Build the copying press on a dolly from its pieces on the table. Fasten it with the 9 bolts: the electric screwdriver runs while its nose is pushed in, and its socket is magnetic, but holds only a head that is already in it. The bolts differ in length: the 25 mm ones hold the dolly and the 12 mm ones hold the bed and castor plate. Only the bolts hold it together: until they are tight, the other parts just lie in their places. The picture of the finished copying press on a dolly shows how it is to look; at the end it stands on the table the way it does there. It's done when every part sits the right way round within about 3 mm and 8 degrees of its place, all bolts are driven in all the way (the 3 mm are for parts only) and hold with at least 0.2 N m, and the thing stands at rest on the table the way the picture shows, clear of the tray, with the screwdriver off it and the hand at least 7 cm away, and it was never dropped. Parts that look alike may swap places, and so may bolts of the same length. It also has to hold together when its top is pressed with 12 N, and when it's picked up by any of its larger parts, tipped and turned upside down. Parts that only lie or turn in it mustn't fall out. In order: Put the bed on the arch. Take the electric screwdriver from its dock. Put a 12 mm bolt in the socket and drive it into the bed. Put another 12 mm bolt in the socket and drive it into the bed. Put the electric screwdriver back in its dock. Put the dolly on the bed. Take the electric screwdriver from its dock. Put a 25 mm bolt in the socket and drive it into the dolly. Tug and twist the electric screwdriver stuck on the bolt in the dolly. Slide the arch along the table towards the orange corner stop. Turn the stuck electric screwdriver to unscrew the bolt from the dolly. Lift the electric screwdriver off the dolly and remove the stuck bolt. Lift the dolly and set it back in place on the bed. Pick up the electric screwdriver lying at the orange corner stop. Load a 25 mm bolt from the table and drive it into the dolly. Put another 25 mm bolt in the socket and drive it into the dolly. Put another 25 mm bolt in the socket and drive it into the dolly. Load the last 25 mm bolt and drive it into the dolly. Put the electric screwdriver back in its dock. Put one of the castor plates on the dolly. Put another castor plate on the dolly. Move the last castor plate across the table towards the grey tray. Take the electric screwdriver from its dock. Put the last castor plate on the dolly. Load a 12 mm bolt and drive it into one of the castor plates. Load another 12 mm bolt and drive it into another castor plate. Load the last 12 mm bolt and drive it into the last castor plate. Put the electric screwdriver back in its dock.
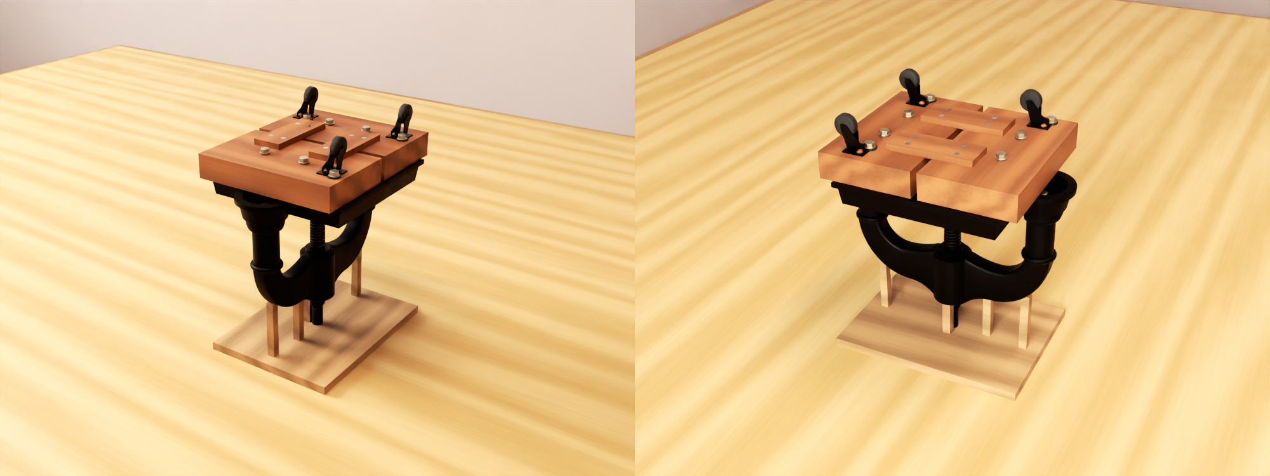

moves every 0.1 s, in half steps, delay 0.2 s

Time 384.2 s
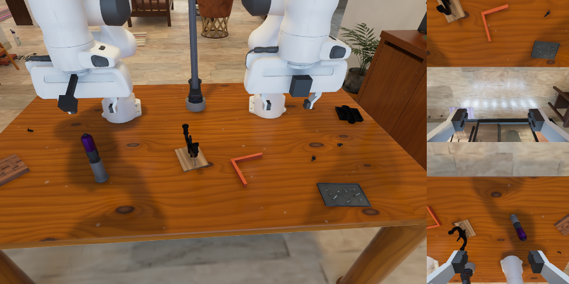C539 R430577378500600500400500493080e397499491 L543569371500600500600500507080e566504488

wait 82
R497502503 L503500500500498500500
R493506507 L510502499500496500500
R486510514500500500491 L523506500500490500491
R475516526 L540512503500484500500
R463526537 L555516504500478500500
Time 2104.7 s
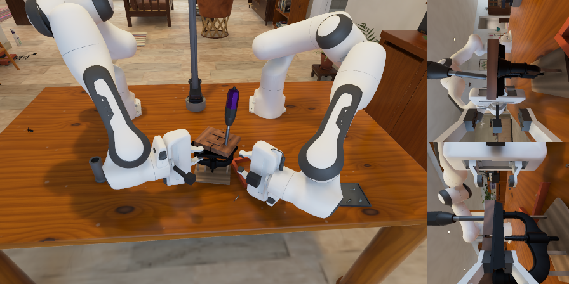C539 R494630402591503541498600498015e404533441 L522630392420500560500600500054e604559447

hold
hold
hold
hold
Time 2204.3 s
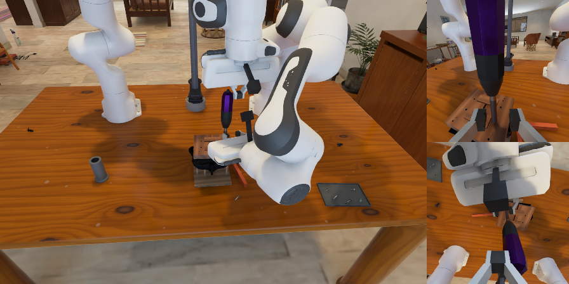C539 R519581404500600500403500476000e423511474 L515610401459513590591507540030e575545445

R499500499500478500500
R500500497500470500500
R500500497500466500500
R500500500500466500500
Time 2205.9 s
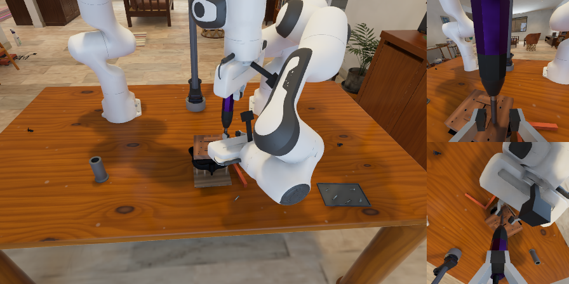C539 R519581404500600500444500417000e422511473 L515610401459513590591507540030e575545445

hold
hold
hold
hold
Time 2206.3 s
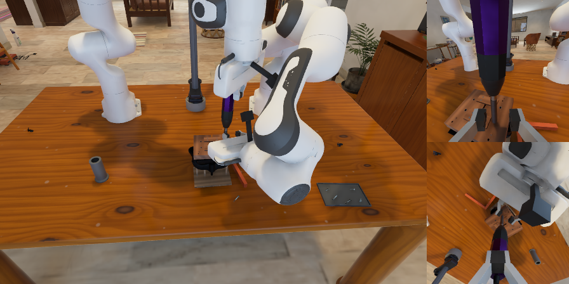C539 R519581404500600500444500417000e422511473 L515610401459513590591507540030e575545445

hold
hold
hold
hold
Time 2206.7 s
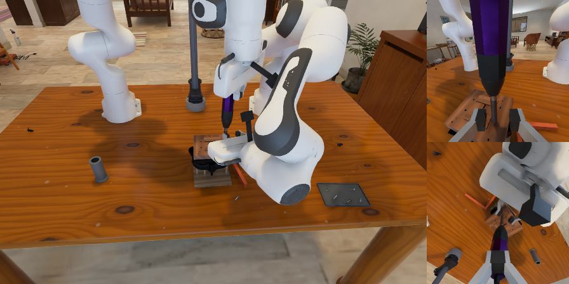C539 R519581404500600500444500417000e422511473 L515610401459513590591507540030e575545445

hold
hold
hold
hold
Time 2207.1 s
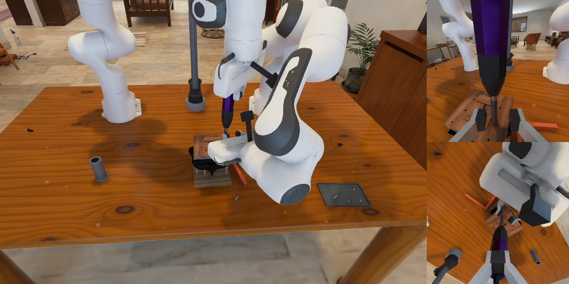C539 R519581404500600500444500417000e422511473 L515610401459513590591507540030e575545445

hold
hold
hold
hold
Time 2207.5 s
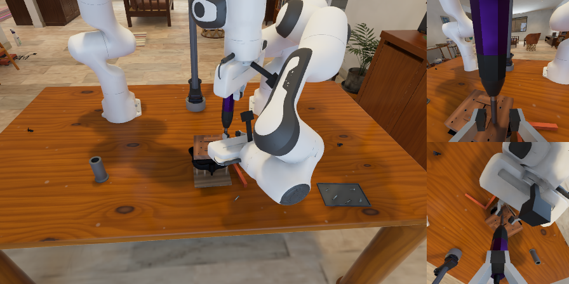C539 R519581404500600500444500417000e422511473 L515610401459513590591507540030e575545445

hold
hold
hold
hold
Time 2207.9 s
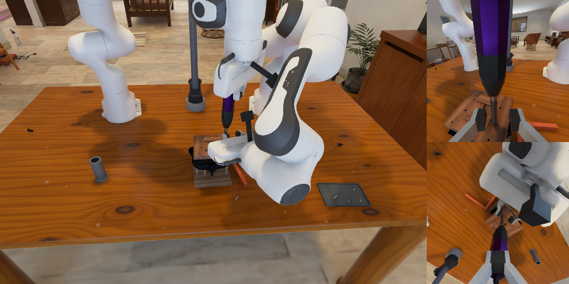C539 R519581404500600500444500417000e422511473 L515610401459513590591507540030e575545445

hold
hold
hold
hold
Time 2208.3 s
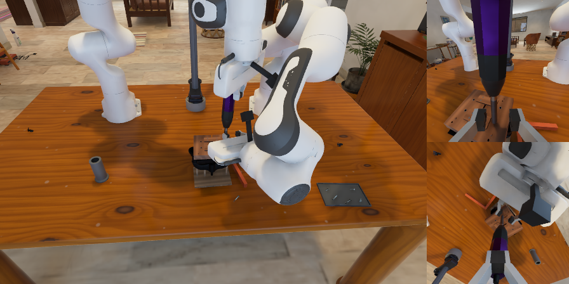C539 R519581404500600500444500417000e422511473 L515610401459513590591507540030e575545445

hold
hold
L496500504500498500500
L492502509500496500500
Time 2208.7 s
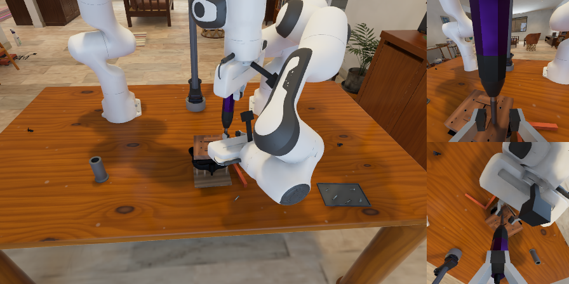C539 R519581404500600500444500417000e422511473 L515610401459513590591507540030e575545445

L487502513500494500500
L485502516500490500500
L485500518500492500500
L486502520
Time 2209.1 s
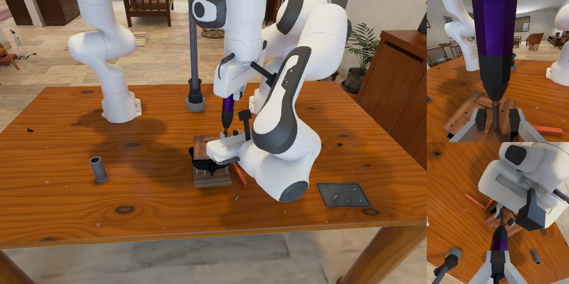C539 R519581404500600500444500417000e422511473 L513610403455513588589507545030e575542447

L490504518499498501500
L493502513499498501470
L497500506
hold
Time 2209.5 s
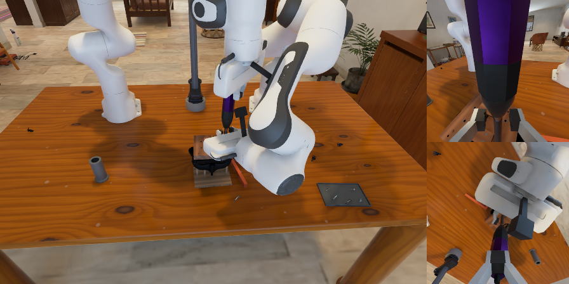C539 R519581404500600500444500417000e422511473 L510611407453512587588508547027e575538449

hold
hold
L499500501503494500500
R499500501 L499500501503486500500
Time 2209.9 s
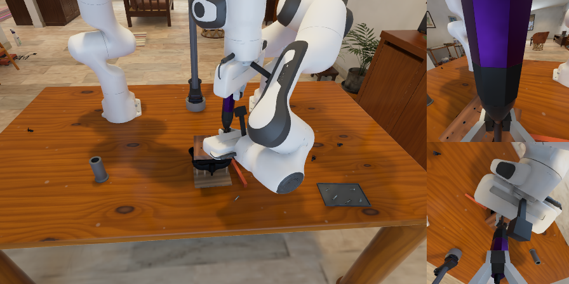C539 R519581404500600500444500417000e422511473 L510611407453513587588508547010e575538449

R499500504 L499500501501476501500
R499498507 L497500500500466500500
R500498508 L497500500501464499500
R499498507 L497500500501464499500
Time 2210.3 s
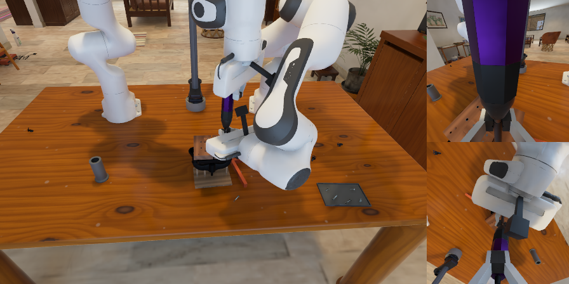C539 R519581404500600500444500417000e421511473 L510611407439512578579509561010e577533452

R499500507 L497500500500462500500
R499502507 L497500500501464501500
R500502508 L497500500503464500500
R497500509 L497500500501464499500
